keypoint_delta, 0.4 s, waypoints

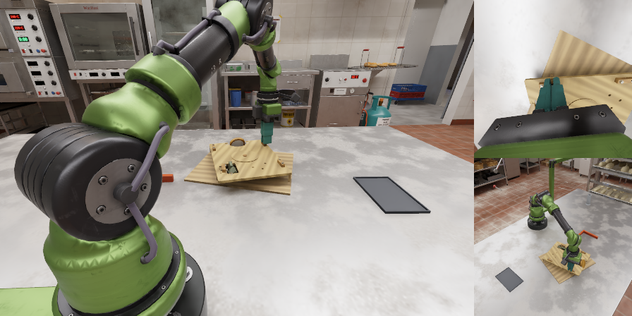R 94 256 687, 1 100 0, 32 0 -95, 5. Camera 314, -1 43 90, 100 1 0

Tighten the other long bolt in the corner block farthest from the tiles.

R502500497515500503482500494
